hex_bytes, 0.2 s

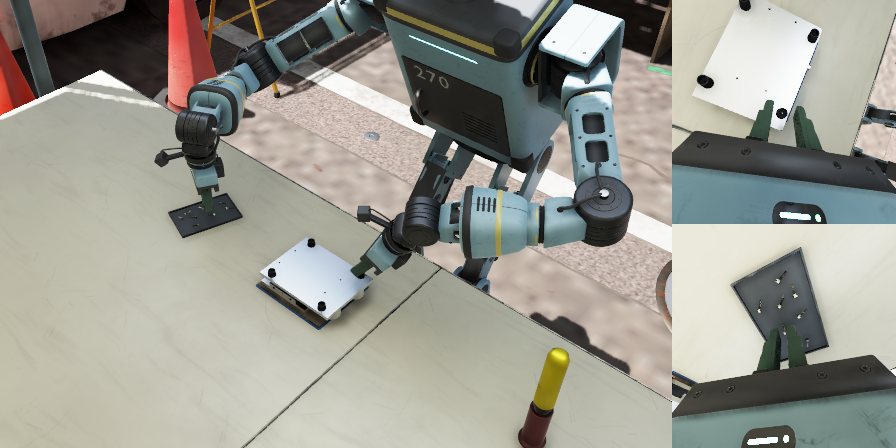R -290 1095 1290, 0 100 0, -32 0 95, 11. L 57 1060 1058, -50 82 28, 51 1 86, 29. Base. Camera 1136, 0 67 74, 100 0 0

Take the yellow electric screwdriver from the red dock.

800800800800800800E667A08066B79267EC6FB6F5800800800
